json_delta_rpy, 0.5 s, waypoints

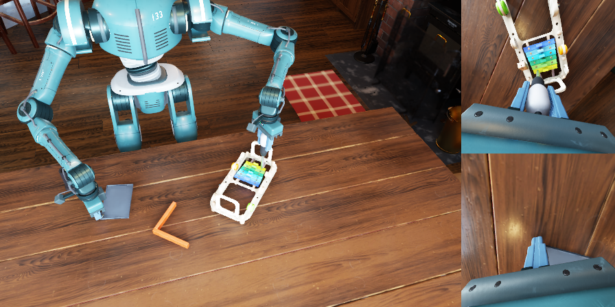R 514 -252 19, 0 -1 -100, -94 -34 0, 0. L 461 355 168, -1 0 -100, -95 -32 1, 34. Base. Camera 1309 -23 1074, -66 20 -72, 26 96 2

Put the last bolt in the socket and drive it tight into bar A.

{"left": {"position": {"x": -0.1, "y": -0.1, "z": 1.0}, "grip": 0.00}, "base": {"forward": -0.1, "left": -0.2, "turn_left": 0.0}}
